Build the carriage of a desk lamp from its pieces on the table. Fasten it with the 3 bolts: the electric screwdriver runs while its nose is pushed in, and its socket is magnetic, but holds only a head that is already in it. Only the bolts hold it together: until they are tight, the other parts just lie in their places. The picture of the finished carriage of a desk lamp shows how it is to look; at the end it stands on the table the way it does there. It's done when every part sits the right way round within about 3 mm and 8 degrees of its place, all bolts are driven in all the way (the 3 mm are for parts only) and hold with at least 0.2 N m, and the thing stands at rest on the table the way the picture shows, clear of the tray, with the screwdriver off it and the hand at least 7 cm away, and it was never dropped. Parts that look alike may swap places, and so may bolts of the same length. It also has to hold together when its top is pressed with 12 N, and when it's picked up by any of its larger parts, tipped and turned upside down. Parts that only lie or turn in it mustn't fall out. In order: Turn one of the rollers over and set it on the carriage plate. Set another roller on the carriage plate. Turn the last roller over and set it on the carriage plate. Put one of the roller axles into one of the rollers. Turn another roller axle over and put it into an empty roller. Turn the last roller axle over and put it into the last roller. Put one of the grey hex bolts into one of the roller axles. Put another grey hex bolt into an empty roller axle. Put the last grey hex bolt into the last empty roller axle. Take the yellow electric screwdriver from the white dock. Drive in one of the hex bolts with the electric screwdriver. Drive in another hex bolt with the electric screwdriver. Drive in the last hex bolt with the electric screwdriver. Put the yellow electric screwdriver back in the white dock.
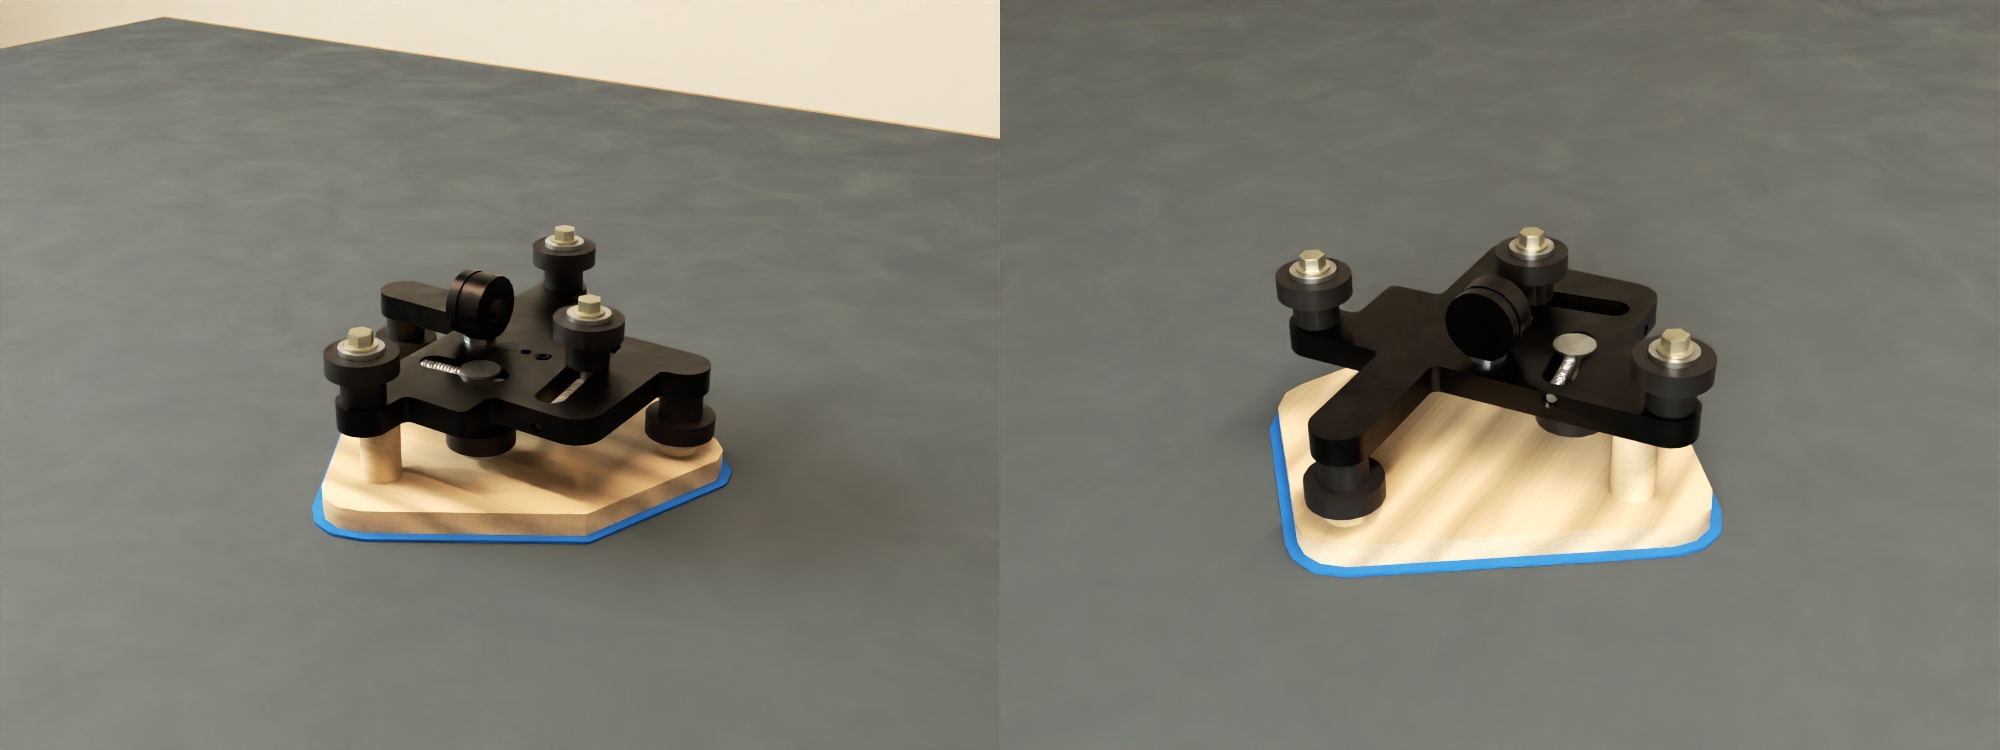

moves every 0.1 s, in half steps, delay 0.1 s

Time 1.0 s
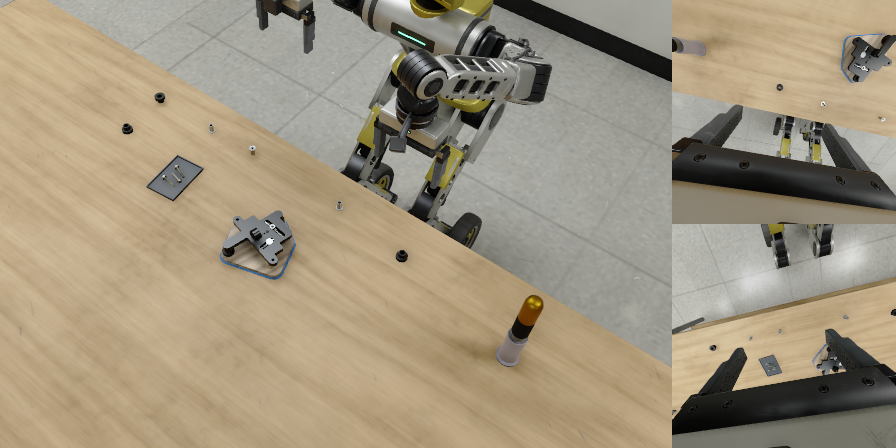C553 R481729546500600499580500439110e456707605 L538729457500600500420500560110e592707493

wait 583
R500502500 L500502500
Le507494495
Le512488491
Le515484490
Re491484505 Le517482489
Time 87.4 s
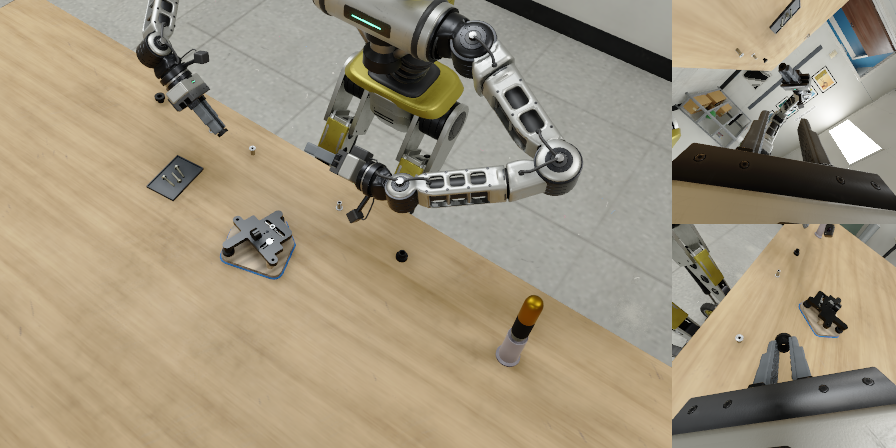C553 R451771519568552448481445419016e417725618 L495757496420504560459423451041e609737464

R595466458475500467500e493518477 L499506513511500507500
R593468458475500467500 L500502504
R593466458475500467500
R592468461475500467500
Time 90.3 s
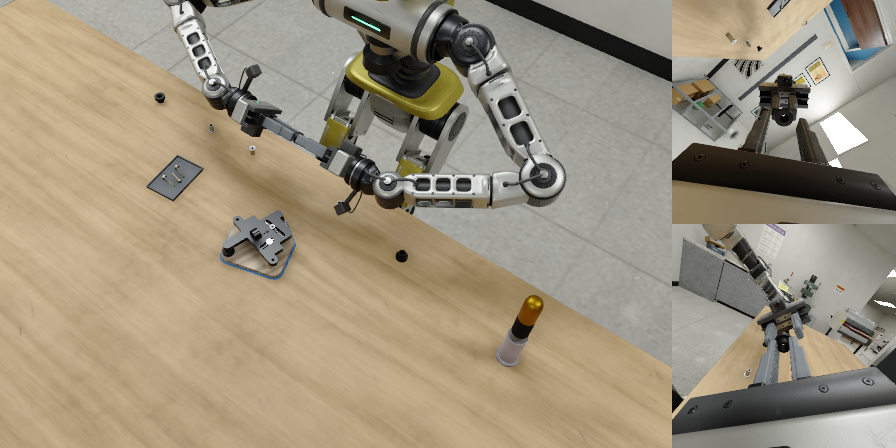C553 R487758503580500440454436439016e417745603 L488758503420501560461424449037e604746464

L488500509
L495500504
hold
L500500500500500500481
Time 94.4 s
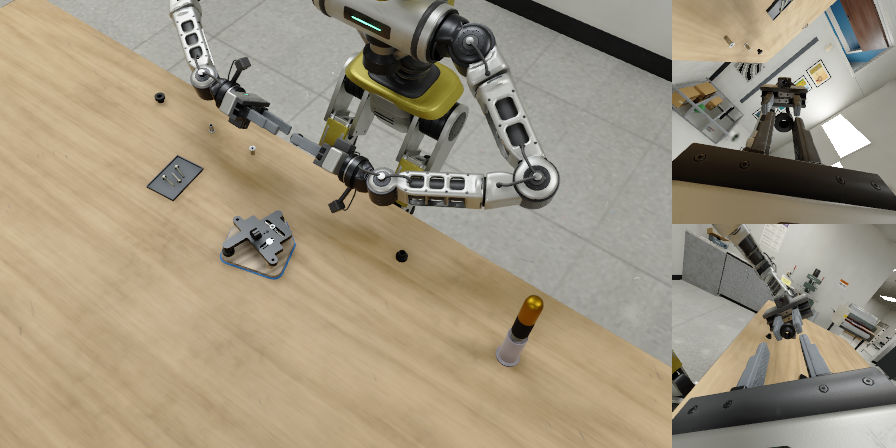C553 R476760512579510440459436436045e417736613 L486759501420507560458423452025e601743462

R422528566525500531500 L487522454468502471500
R418532567529500536500 L483528442459502466500
R415532568529500538500 L482532436456504463500
R413532569529500538500 L484532434455506461500
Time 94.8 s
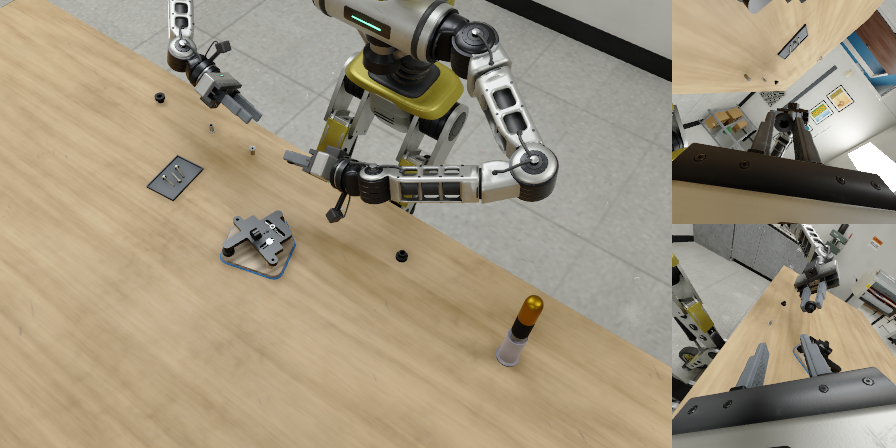C553 R459767526572540444474441424045e420726627 L483764490427540555439425475025e594727457

R413534569529498538500 L485532431455506461500
R413532571530498540500 L485530431457506459500
R410530572530500540500 L487528430457508459500
R410530572529500538500 L487526430457510459500
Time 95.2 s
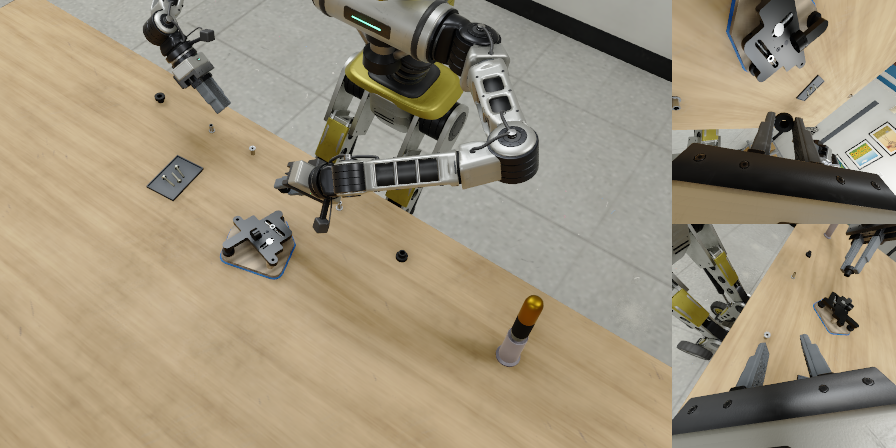C553 R440773542556570456490453412045e424722635 L480771475447575540418442500025e579712455

R412530572529500538500 L489526431459510458500e409444513
R412528572530500540500 L489524431460510457500
R409526575530500540500 L488522430460512457500
R409524575529500538500 L491526435464512460500
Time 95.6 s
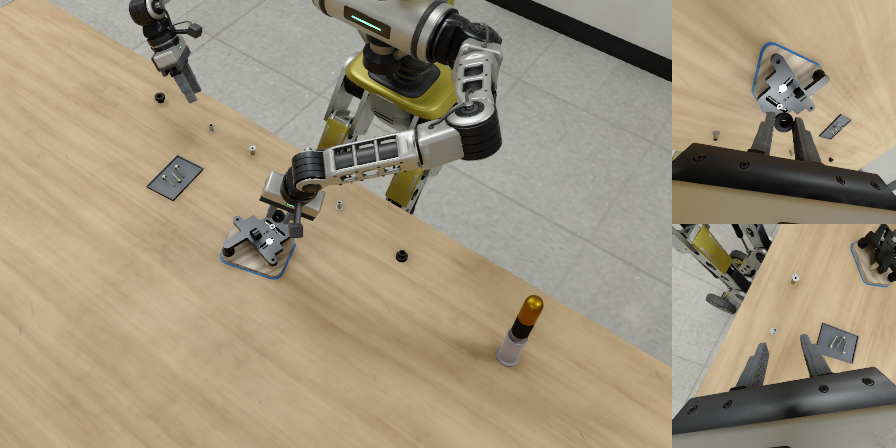C553 R421779557533591473500472404045e427720639 L477776460477596517406474520025e559702458

R410524572529498538500 L492530445470510464500
R415526568529498536500 L493532460479508474500
R424530560525500533500 L496534474487506482500
R441532548521500526500 L499530485492504490500
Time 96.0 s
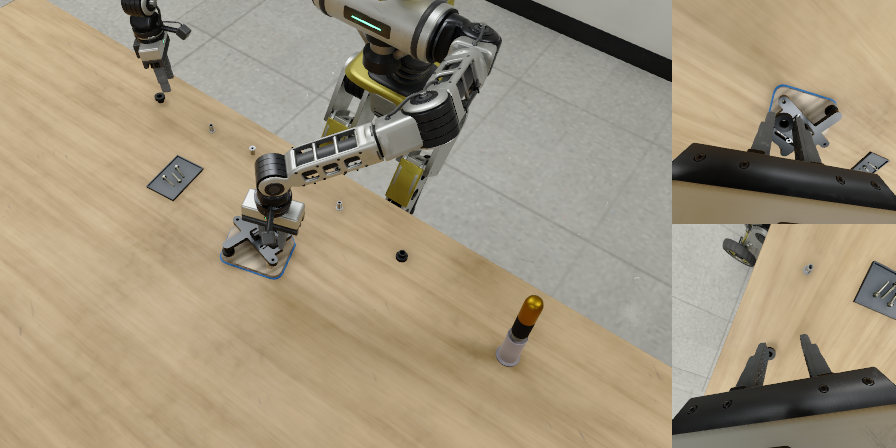C553 R402785572508599493504492400045e428719641 L476783451498600501404498528025e544704463

R460532534513500518500 L498524494
R477528519508498510500 L497514499
R490522508504500505500
R498514501501500502500
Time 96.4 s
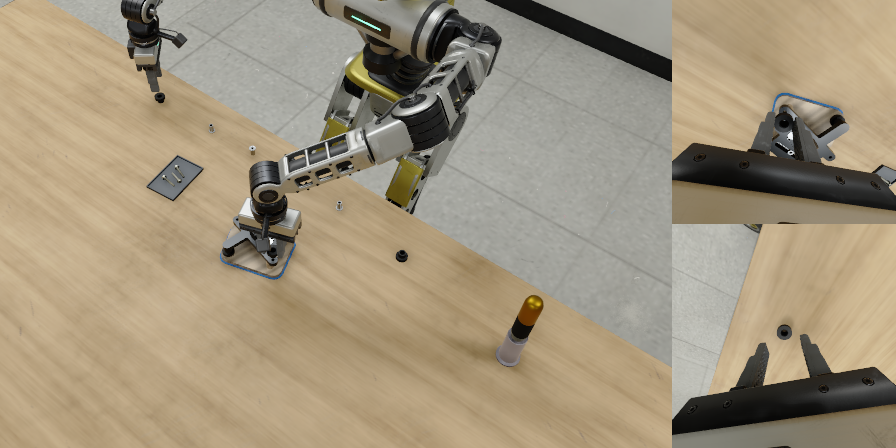C553 R396791577499600500505500400045e428719641 L476786450500600500404500529025e543706464

hold
R502502499
hold
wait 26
L500504500
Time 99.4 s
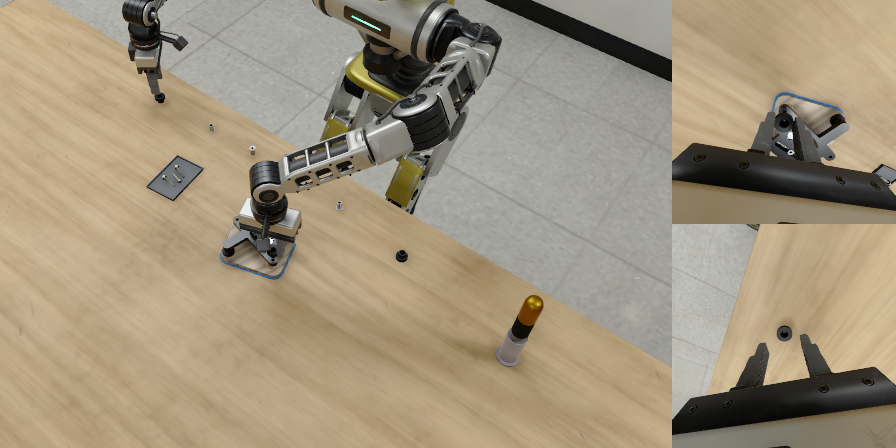C553 R397791577499600500505500400045e428720640 L476786450500600500404500529025e543706464

L500510500
L497516499
L497516499
L499514498
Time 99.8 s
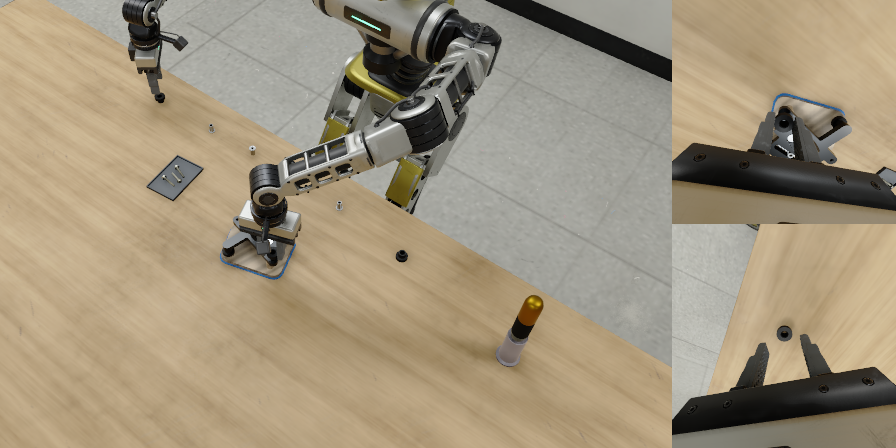C553 R397791577499600500505500400045e428720641 L475789450500600500404500529025e542708464

L499510498
L500508500
hold
L500502500
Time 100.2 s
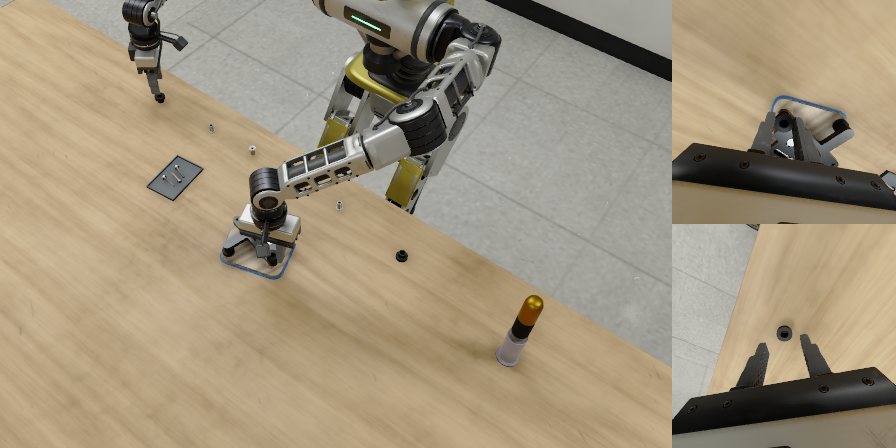C553 R397791577499600500505500400045e428720640 L475790450500600500404500529025e542709464

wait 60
L500502500500500500514
L500502500500500500507
hold
hold
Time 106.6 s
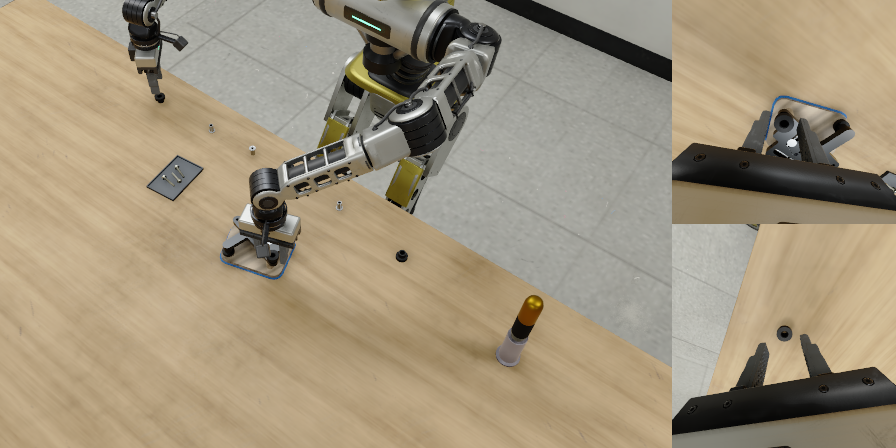C553 R397791577499600500505500400045e428720640 L475791450500600500404500529032e542709464

R500502500500500500492 L500498500
R500508500 L500494500
R499516498 L500486500
R499524498 L500476500
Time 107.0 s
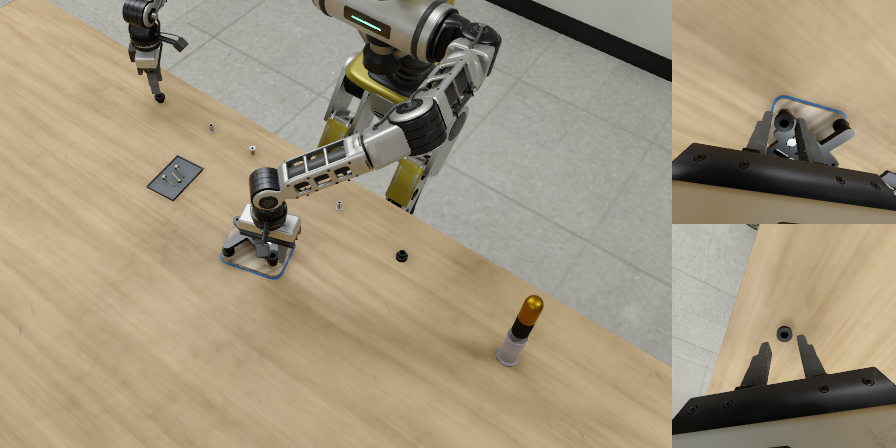C553 R397794577499600500505500400037e428720640 L475789450500600500404500529032e542708464

R500528500 L500468500
R501530502 L500460500
R501526502 L501462502
R500522500 L501472502
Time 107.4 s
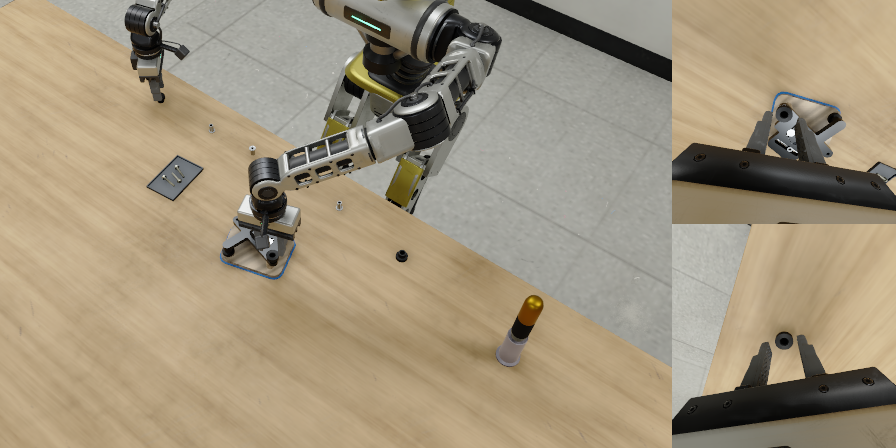C553 R397799577499600500505500400037e427721639 L475782450500600500404500529032e543704464

R500518500 L500482500
R500512500
R500506500
hold
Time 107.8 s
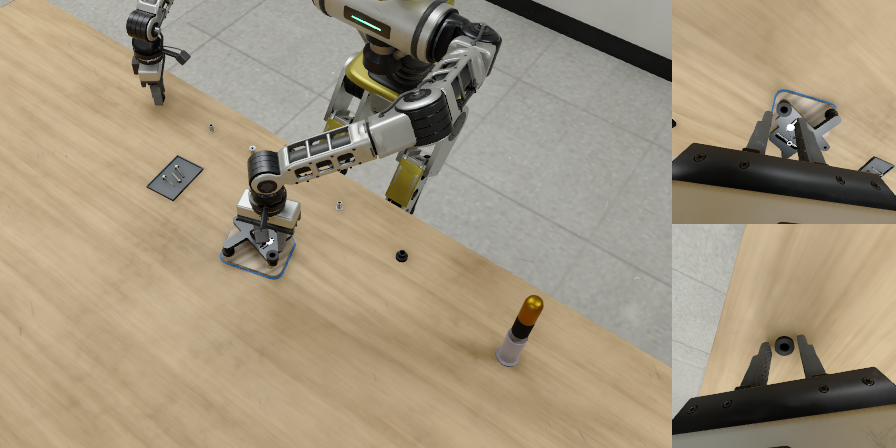C553 R397802577499600500505500400037e426721638 L475779450500600500404500529032e544703464

hold
R500500500500500500481
hold
hold
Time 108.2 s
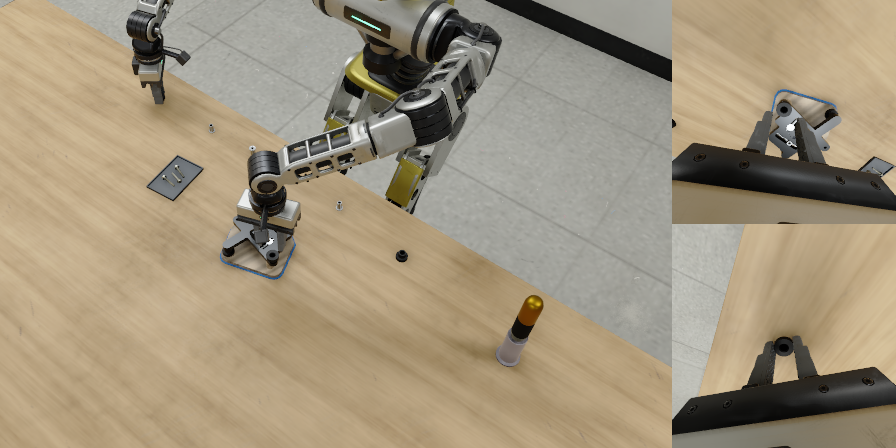C553 R397802577499600500505500400025e426721638 L475779450500600500404500529032e544703464

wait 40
R500496500 L506500500500498500500
R500490500 L518500502500496500500
R501480497 L536500504500492500505
R504468494 L557500509500488500500
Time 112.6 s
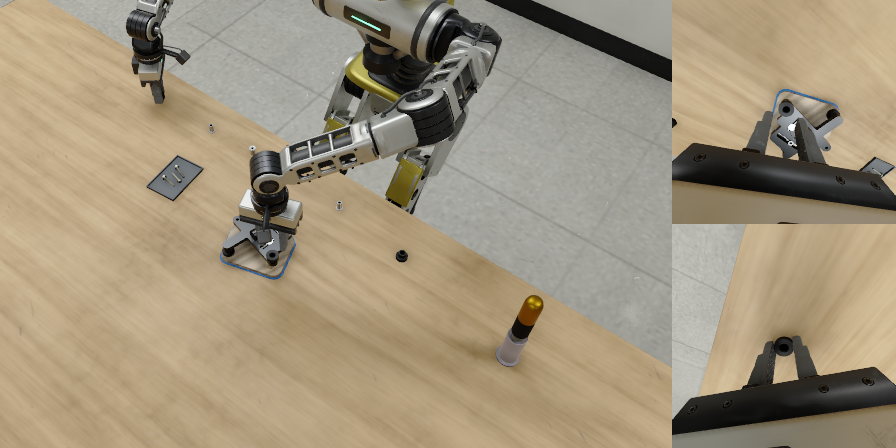C553 R397801577499600500505500400025e426721639 L478779450500600500404500527032e547702462

R513460484 L577500512500484500500e569468485
R523458470 L593500514500480500500e585476483
R535464451 L602504515502476499500e599492480
R547472433 L606508514502476499497e606508481
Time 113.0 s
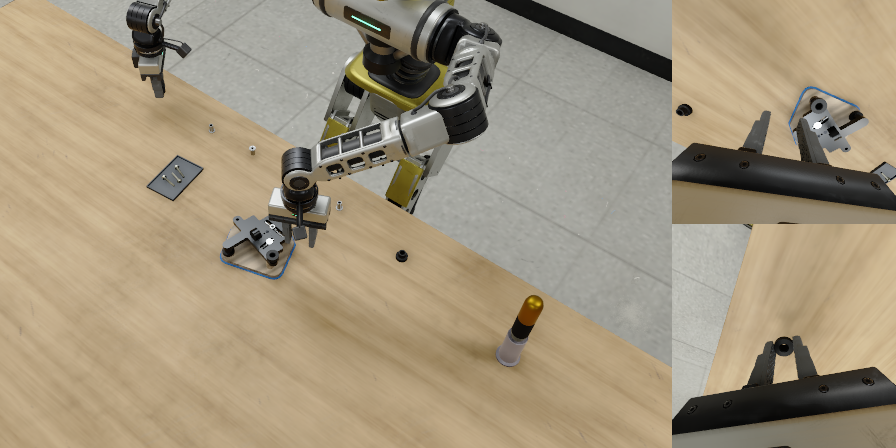C553 R400792572499600500505500400025e426721637 L495780453500600499401500514037e566698459

R556480421 L606510514500476500500e607514490
R559484418 L606512514499476498500e608524498
R561482417 L606512516501476497500e610532503
R563482417 L606514516502478499500e613544511
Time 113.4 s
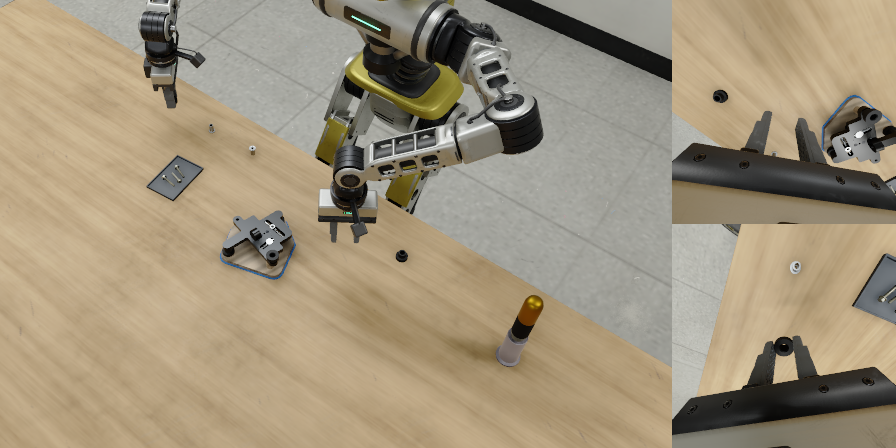C553 R414787553499600500505500400025e419725625 L521782456500600500400500494034e589702458

R564482414 L600516516500478500500
R563484412 L590522513499480498500
R561484413 L570524510501484497500e569538525
R559482414e488510400 L550528507501490497500
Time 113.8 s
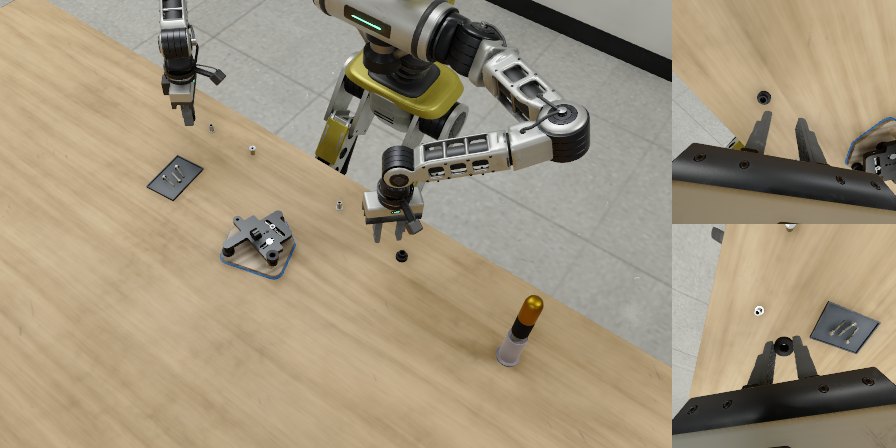C553 R426784537499600500505500400025e414730606 L538786459500600499402499481034e610710463

R561482413 L529526504500494500500
R561484413 L511520502
R561490413 L503514501
R561494413
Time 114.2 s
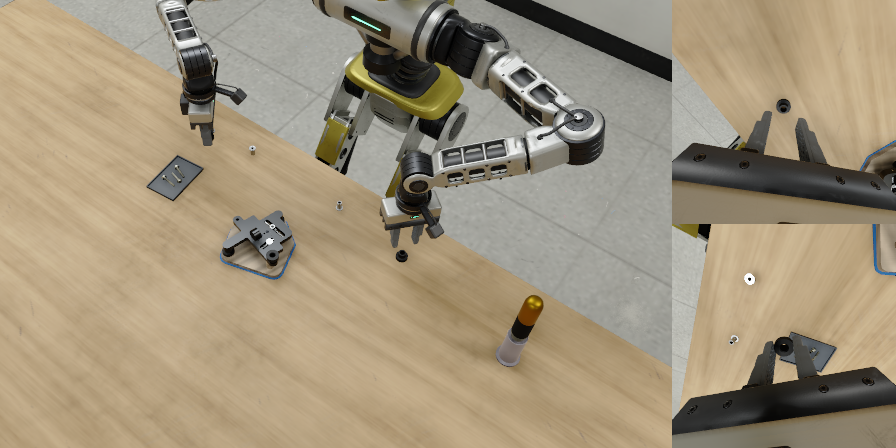C553 R439780518499600500505500400025e415731583 L544791460500600500403499477034e613713464

R565496416
R565498416
R564500414
R563500412
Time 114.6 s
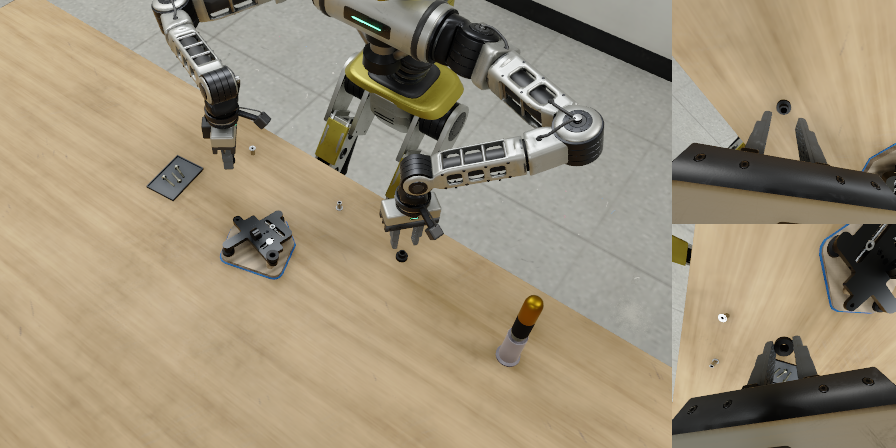C553 R453780500499600500505500400025e422732562 L544791460500600500403500477034e613713464

R561498413
R562498415
R558504421
R550510428
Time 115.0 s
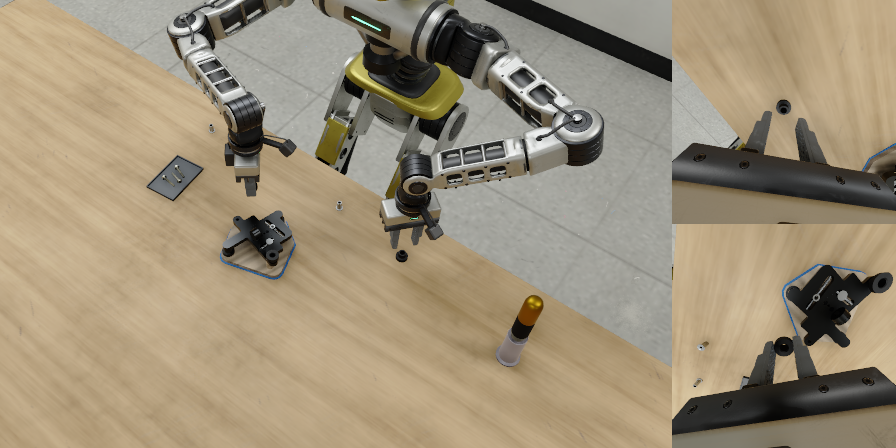C553 R468780479499600500505500400025e435731543 L544791460500600500403500477034e613713464

R539518445
R525524463
R514524480
R506520493
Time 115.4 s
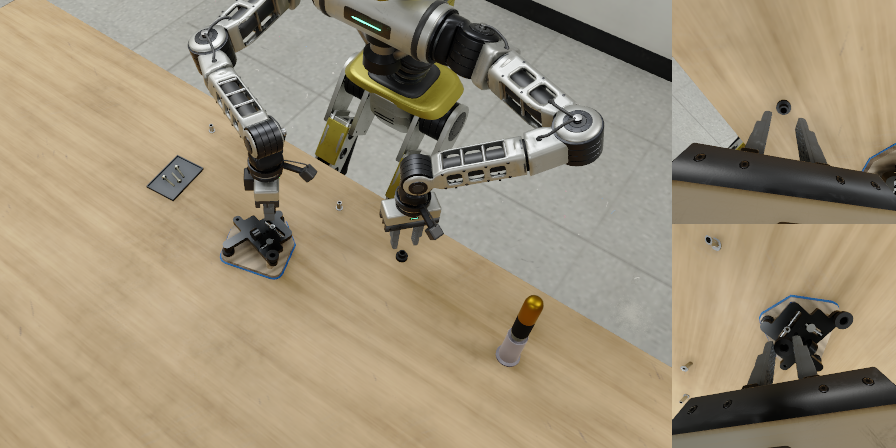C553 R474784471499600500505500400025e444732536 L544791460500600500403500477034e613713464

R502514499
R498506501
hold
hold
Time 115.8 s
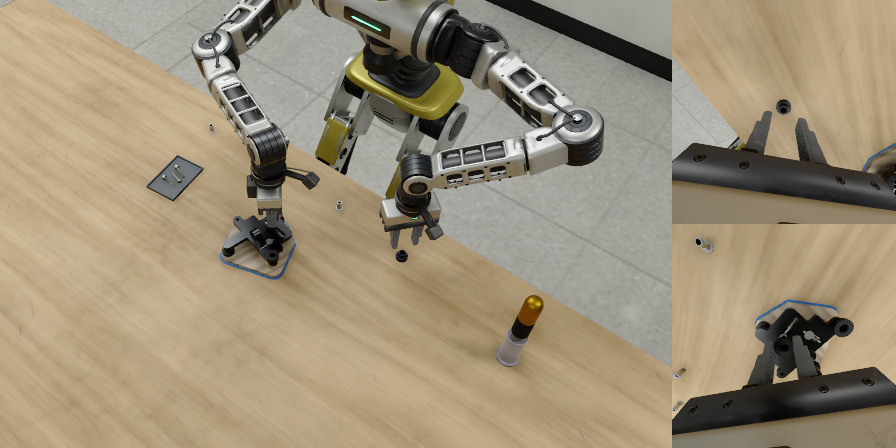C553 R475786471499600499505499400025e444733536 L544791460500600500403500477034e613713464

hold
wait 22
R500506500
R500510500
R498516501
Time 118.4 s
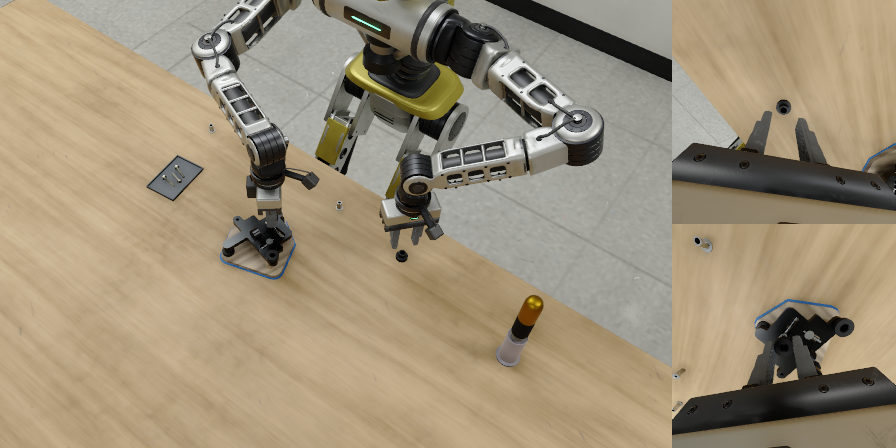C553 R475787471500600499505499400025e444733536 L544791460500600500403500477034e613713464

R498516501
R500516500
R500512500
R500508500
